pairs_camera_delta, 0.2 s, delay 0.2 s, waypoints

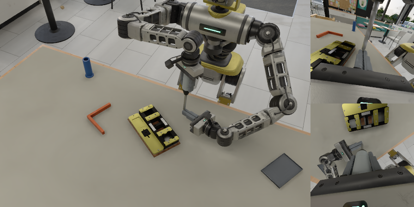R 128 -73 1121, 0 68 73, -55 -61 57, 38. L 134 40 1231, -68 -45 58, 73 -50 47, 2. Base. Camera 1799, 0 -68 -74

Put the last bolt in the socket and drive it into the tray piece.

R: position x=+0 y=+1 z=+1 rotation rx=+0.3 ry=-0.1 rz=+0.1 grip=-10 | L: position x=+0 y=+0 z=+1 grip=-1 | base forward=+0 left=+0 turn_left=+0.0
